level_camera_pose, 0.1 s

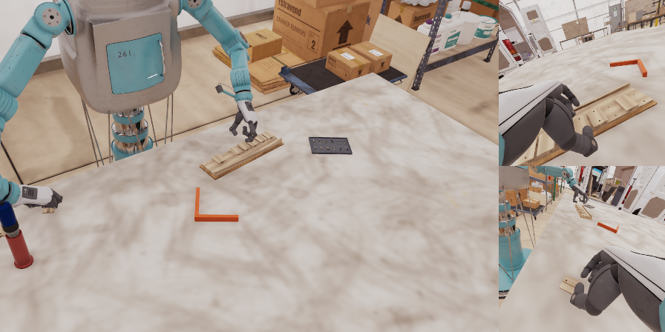R -542 1035 1019, -7 91 40, 99 0 17, 5, tips 17 32 106, 18 62 108, 6 43 74. L 27 1011 1358, -26 89 -37, -66 11 74, 30, tips 16 -16 107, 16 -78 107, 7 -44 74. Base. Camera 1060, 4 64 77, 100 -6 0
R364759505493591540599500517005t500500500i500500500m500500500 L507753590474589463434511574030t500500500i500500500m500500500 B500500500

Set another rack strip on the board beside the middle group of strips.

R364762508494591540599500517005 L507753590474589463434511574029m500500499
